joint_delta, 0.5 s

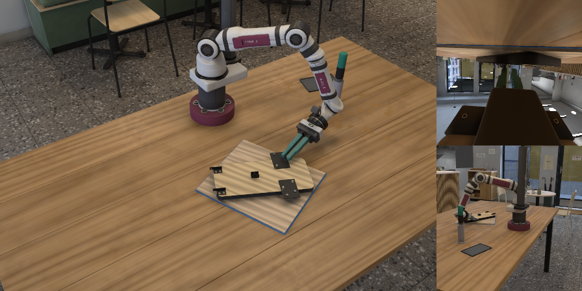R joints -38 68 87 -88 100 -52, 387 41 49, 17 -93 -34, 98 18 2, 10. Camera 1183 -754 1045, -63 42 -65, 55 83 0

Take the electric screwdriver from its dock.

R492397564627452428540
